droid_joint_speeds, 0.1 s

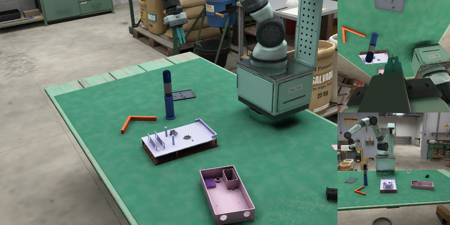R joints 38 28 -25 103 23 75 15, 253 -332 314, 0 40 -92, -100 -4 -1, 6. Camera 1069 1182 854, -38 -80 -46, -88 46 -8

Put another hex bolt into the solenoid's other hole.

[-0.07, 0.01, 0.11, -0.19, 0.51, 0.60, 0.64, 1.00]
